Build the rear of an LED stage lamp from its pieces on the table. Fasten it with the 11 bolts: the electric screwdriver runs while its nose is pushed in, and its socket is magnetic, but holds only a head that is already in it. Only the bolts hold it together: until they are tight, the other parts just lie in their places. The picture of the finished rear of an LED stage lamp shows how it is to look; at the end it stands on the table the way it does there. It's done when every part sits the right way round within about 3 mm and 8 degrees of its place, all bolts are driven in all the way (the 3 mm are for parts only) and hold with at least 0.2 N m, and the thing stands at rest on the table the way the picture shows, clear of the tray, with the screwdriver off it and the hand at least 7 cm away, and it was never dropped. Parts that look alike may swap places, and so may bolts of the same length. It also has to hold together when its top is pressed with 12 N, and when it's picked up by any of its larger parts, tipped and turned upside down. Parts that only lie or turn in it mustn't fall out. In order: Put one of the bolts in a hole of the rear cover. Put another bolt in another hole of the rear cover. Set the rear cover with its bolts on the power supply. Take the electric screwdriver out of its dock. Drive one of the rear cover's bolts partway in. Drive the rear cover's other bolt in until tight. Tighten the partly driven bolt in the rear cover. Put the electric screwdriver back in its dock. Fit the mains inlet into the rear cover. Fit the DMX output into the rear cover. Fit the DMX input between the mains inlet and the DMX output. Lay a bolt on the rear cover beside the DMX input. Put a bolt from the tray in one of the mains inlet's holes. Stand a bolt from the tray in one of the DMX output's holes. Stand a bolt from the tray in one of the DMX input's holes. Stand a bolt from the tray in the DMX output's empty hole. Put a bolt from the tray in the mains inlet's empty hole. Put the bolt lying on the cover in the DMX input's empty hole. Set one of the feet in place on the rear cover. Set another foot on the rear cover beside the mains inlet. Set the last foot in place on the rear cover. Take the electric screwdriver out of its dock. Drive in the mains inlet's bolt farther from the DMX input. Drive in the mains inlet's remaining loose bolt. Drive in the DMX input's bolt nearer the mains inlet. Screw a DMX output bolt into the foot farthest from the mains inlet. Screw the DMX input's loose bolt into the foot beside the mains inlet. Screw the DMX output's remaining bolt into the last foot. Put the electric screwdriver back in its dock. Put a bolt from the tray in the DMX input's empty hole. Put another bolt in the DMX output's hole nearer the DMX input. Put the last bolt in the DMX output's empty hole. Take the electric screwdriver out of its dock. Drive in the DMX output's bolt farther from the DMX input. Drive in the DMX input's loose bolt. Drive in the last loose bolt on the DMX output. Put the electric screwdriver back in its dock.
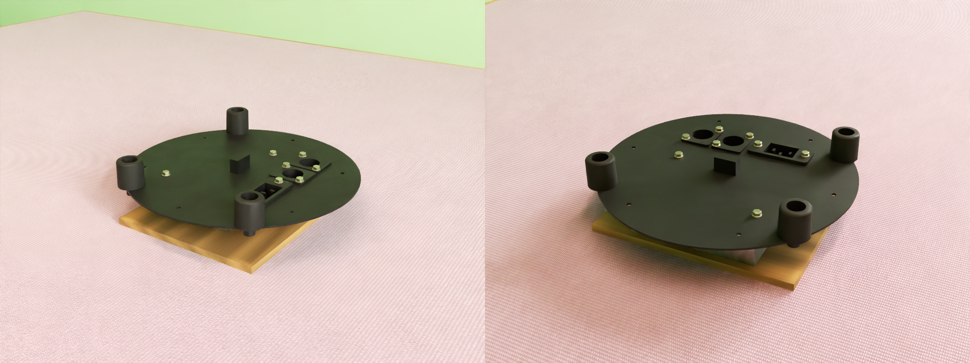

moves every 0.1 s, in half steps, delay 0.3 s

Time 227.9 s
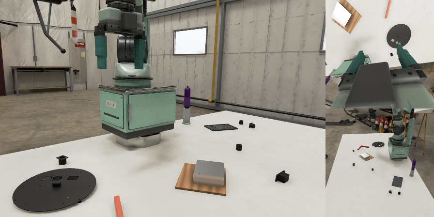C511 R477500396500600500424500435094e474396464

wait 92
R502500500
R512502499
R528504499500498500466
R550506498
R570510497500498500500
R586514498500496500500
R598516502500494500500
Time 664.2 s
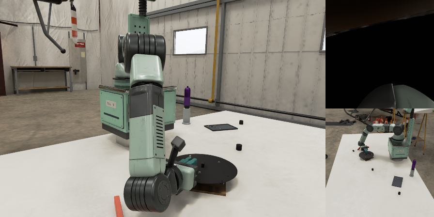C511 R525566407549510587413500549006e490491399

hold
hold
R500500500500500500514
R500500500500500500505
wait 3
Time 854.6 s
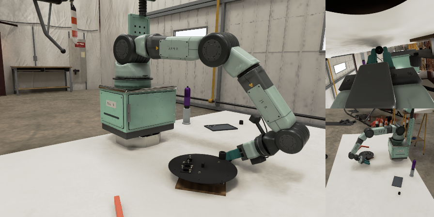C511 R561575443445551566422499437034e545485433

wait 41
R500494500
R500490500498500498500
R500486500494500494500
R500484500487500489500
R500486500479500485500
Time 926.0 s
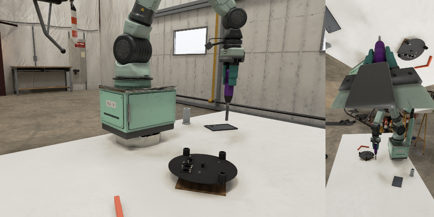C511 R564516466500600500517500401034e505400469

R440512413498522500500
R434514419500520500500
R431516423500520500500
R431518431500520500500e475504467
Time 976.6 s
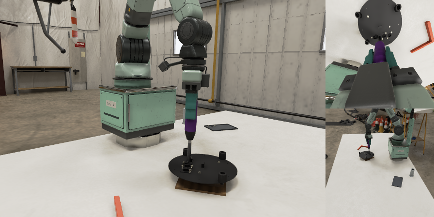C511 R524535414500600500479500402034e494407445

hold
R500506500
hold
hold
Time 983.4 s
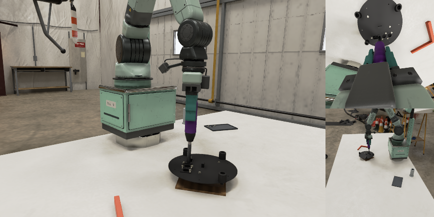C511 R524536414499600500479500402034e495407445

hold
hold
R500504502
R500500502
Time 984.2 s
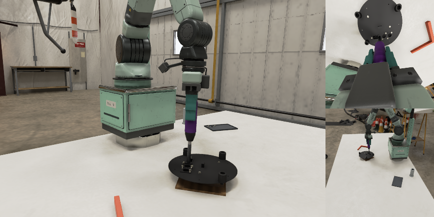C511 R524535414499600500479500402034e495406446

R486484491
R486492491
R490498492
R492502494
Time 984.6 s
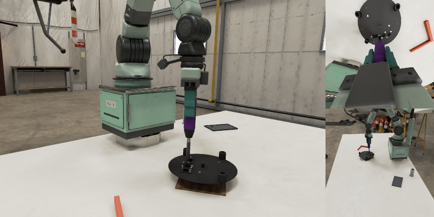C511 R522532413500600499479499402034e492405447

hold
R498500500
hold
hold
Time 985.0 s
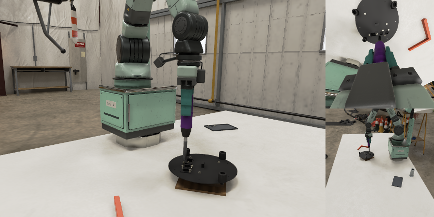C511 R520532412500600500479500402034e491405447

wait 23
R500502498
hold
R500502500
R500502500
R500504500
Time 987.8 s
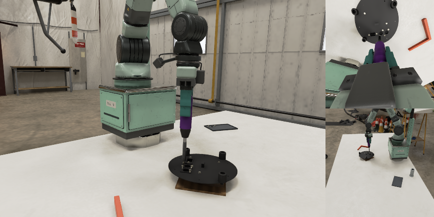C511 R520533412500600500479500402034e491405446

R500504500
R500498500
hold
hold
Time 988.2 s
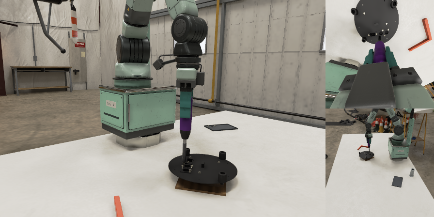C511 R520533412500600500479500402034e492406446

hold
hold
hold
hold
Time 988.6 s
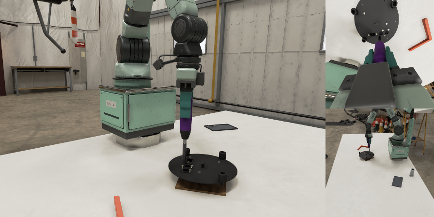C511 R520533412500600500479500402034e492406446

hold
R500500500
R500504500
R500506500
R500506500
hold
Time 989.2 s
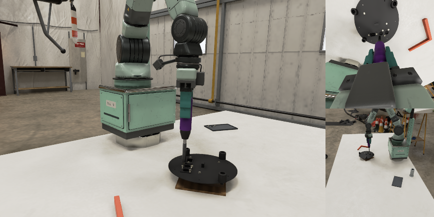C511 R520533412500600500479500402034e492406446

hold
R500502500
R502500500
R502500500
hold
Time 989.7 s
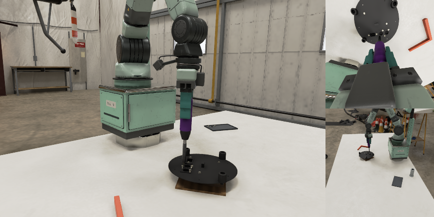C511 R520534412500600500479500402034e492406445

hold
hold
hold
hold
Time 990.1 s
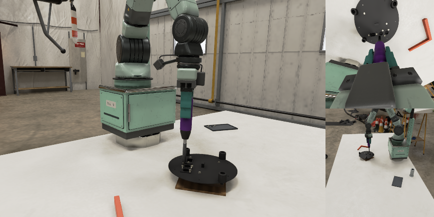C511 R520533412499600500479500402034e492406446

hold
R500504502
R498506502
hold
R500506500
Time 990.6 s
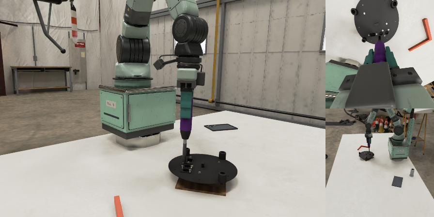C511 R520533412499600500479500402034e492406446

R500508500
hold
hold
R500506500
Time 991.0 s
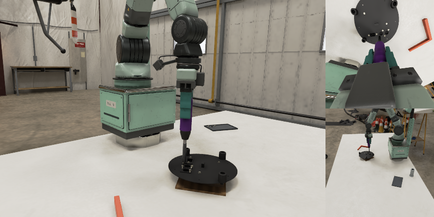C511 R520534412499600500479499402034e492406445

R500508500
hold
hold
hold
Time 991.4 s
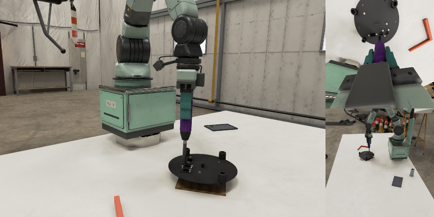C511 R520534412500600500479500402034e492406445

R500506500
R500508500
hold
hold
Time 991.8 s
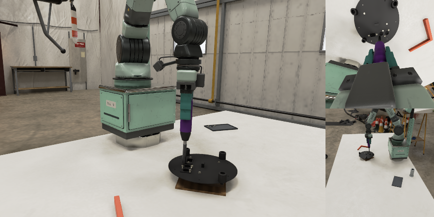C511 R520534412500600500479500402034e492406445

R498506502
hold
R500506500
R500506500
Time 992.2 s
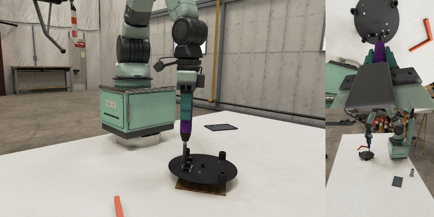C511 R520535412500600500480500402034e492406445

hold
hold
hold
hold
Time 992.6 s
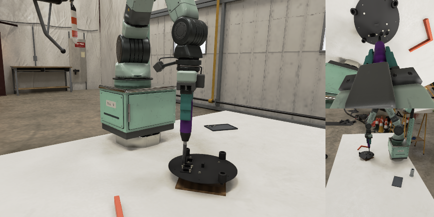C511 R520535412500600500480500402034e493407445

hold
R500508500
hold
hold
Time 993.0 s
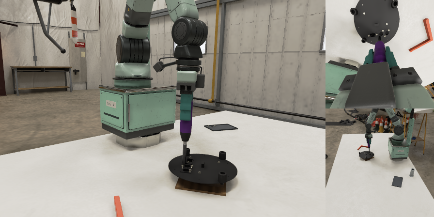C511 R520535412500600500480500402034e493407445

hold
hold
R498508500
hold
